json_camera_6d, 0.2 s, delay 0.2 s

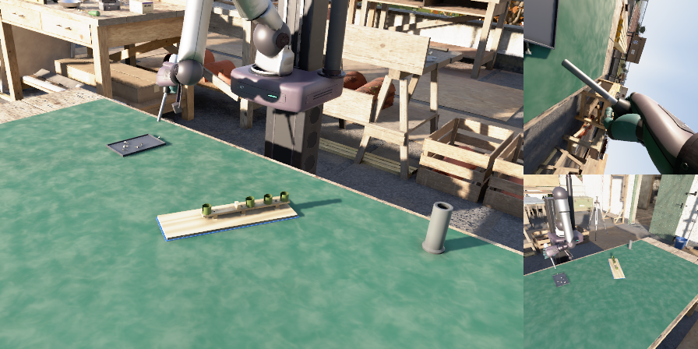R -271 -282 1583, 20 5 98, -96 -20 20, 0, tips 35 65 102, 20 38 68, 5 37 68, -9 32 64, -22 31 61. Base. Camera 604, 5 -89 -44
{"arm": {"position": [-0.271, -0.282, 1.583], "rotation": [-0.206, 0.978, -0.006, -0.958, -0.201, 0.204], "gripper": 0.000, "thumb": [0.035, 0.065, 0.102], "index": [0.020, 0.038, 0.068], "middle": [0.005, 0.037, 0.068], "ring": [-0.009, 0.032, 0.064], "little": [-0.022, 0.031, 0.061]}, "base": [0.000, 0.000, 0.000]}

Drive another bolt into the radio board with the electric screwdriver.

{"arm": {"position": [-0.269, -0.262, 1.618], "rotation": [-0.276, 0.891, -0.361, -0.953, -0.205, 0.224], "gripper": 0.000, "thumb": [0.033, 0.069, 0.099], "index": [0.021, 0.046, 0.055], "middle": [0.005, 0.045, 0.056], "ring": [-0.009, 0.042, 0.055], "little": [-0.022, 0.040, 0.049]}, "base": [0.000, 0.000, 0.000]}
